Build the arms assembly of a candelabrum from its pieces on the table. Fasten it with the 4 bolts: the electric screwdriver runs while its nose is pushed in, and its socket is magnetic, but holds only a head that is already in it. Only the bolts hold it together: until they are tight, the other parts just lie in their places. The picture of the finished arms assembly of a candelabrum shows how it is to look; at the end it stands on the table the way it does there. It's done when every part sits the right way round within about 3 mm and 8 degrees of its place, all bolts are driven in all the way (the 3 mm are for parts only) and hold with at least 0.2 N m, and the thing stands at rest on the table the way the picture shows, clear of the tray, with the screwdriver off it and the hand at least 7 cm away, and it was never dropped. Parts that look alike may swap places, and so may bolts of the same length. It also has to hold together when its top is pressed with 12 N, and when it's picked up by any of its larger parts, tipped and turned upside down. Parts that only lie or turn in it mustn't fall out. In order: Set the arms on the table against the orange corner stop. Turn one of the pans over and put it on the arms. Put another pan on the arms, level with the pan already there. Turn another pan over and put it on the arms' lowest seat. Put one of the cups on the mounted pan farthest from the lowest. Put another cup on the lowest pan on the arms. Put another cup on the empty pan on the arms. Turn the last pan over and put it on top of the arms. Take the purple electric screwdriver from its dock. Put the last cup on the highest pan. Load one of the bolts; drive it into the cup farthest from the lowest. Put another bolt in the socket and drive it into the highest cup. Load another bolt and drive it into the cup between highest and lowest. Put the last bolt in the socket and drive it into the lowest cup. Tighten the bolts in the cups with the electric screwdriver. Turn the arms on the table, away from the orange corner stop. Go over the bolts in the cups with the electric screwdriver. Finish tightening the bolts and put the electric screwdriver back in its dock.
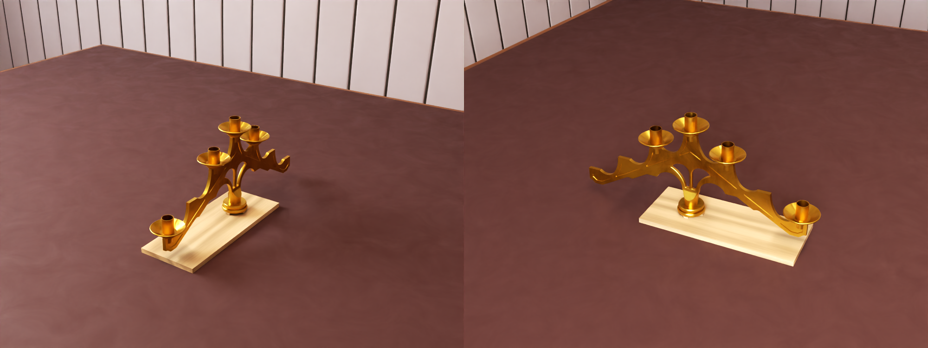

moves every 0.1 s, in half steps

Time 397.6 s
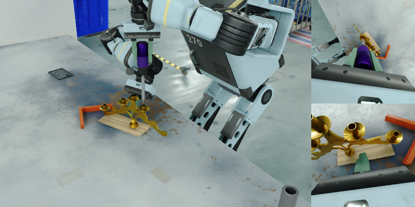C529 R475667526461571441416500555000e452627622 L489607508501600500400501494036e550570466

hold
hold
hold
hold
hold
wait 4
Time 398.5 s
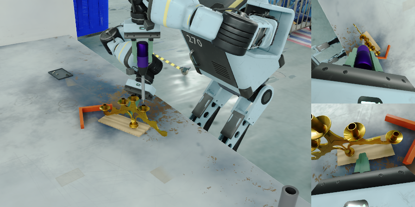C529 R475667526461571441416500555000e452627622 L489607508501600500400501494036e550570466

hold
hold
hold
hold
hold
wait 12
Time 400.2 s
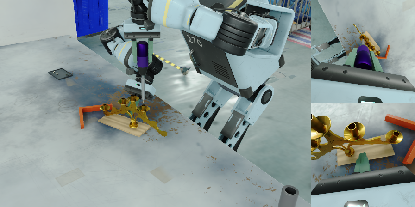C529 R475667526461571441416500555000e452627622 L489607508501600500400501494036e550570466

hold
hold
hold
hold
hold
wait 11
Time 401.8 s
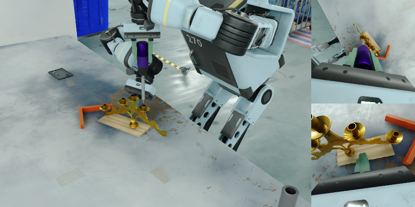C529 R475667526461571441416500555000e452627622 L489607508501600500400501494036e550570466

hold
hold
hold
hold
hold
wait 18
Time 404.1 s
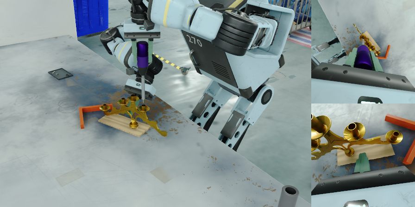C529 R475667526461571441416500555000e452627622 L489607508501600500400501494036e550570466

hold
hold
hold
hold
hold
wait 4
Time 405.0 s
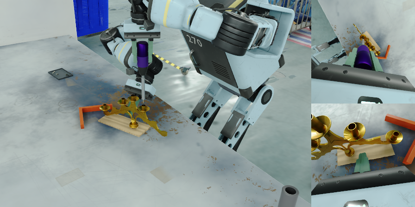C529 R475667526461571441416500555000e452627622 L489607508501600500400501494036e550570466

hold
hold
hold
hold
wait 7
R499502498 L500502500
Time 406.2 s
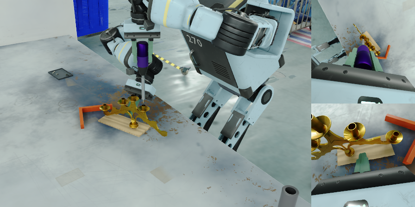C529 R474667526461571441416500555000e452627622 L489607508501600500400501494036e550570466

R498504494 L499508498
R497508491 L501514497
R494510489 L501516497
R495512491 L500516500
R498514494 L500514500
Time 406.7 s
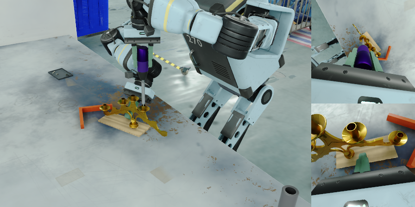C529 R473670523461571441416500555000e453628621 L489611507501600500400501494036e551572465

R499514498 L500508500
R500512500 L500502500
R500512500 L500500500
R500514500
hold
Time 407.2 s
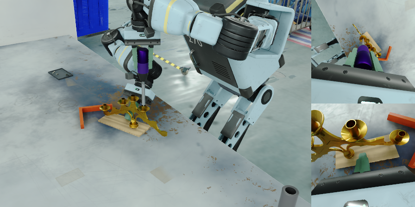C529 R474670523461570440416500555000e453629621 L489612507501600500400501494036e551573465

hold
hold
R499514503
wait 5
L498500501
L498502501
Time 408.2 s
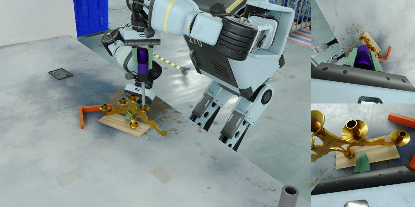C529 R474670523461570440416500555000e453629621 L489612507501600500400501494036e551573465

L499502498
L499502498
hold
L499502498
L500502500
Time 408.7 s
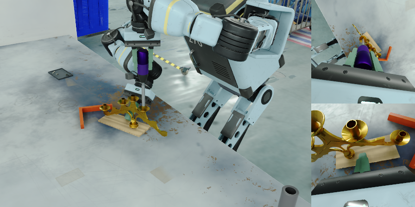C529 R474670523461570440416500555000e453629621 L489613507501600500400501494036e551573465

L500502500
hold
L500502500
hold
L499502498
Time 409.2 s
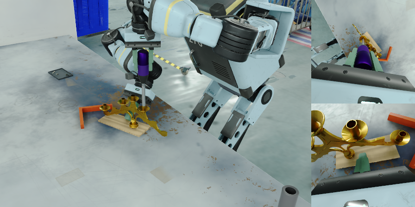C529 R474670523461570440416500555000e453629621 L489614507501600500400501494036e551574464

L497502499
hold
L498500501
L498502501
hold
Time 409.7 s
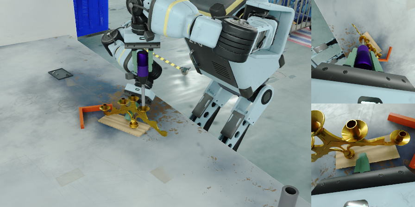C529 R474670523461570440416500555000e453629621 L489615507501600500400501494036e551574465

hold
L499500498
L499502498
L500502500
L500502500
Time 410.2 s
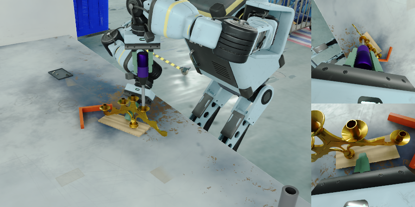C529 R474670523461570440416500555000e453629621 L489615507501600500400501494036e551574464

L497502499
hold
L502502499
L500502500
L498502501
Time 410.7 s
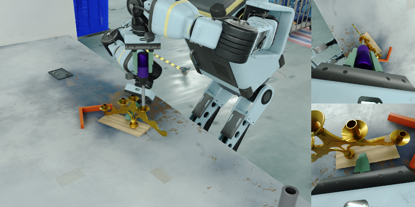C529 R474670523461570440416500555000e453629621 L489615507501600500400501494036e551575464

L497500499
L499500498
hold
hold
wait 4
Le456646519
